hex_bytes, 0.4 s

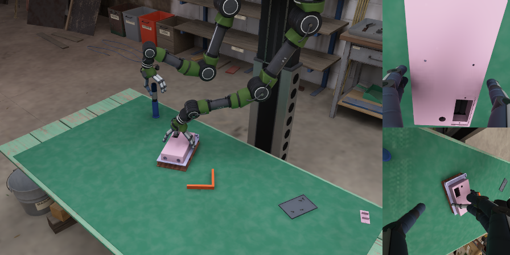R -202 955 1824, 37 89 -26, 77 -45 -45, 79, tips 0 -49 146, 12 46 147, -12 47 147. L -79 1158 1607, -2 100 0, -96 -2 28, 126, tips 0 85 140, 12 -80 143, -12 -80 143. Base. Camera 1231, -1 55 84, 100 1 0

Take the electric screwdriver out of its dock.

B15503651ADC766B407D180082F8008007DE8008007E180084074C65F8008008000008007B6837800800800800800800800800800
